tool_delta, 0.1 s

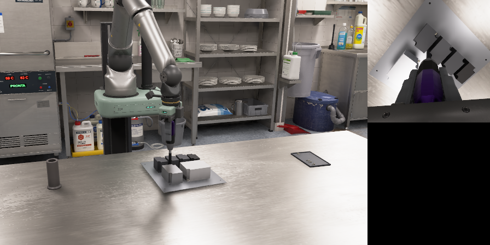R -41 445 1309, 0 100 3, 35 -3 94, 31. Base. Camera 595, 0 29 96, 100 -2 0

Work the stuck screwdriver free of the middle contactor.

R502500502502497500490 B500500500
